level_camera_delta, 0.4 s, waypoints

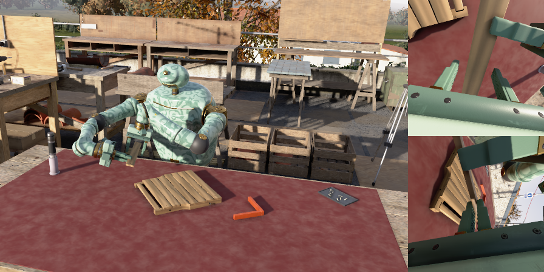R -322 689 1617, 97 26 2, 26 -97 0, 7. L -306 681 1692, -26 97 0, -97 -26 -3, 62. Base. Camera 826, 1 33 94, 100 -3 0

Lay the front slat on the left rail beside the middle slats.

R500500500500500500493 L500500501500499500466 B500500500
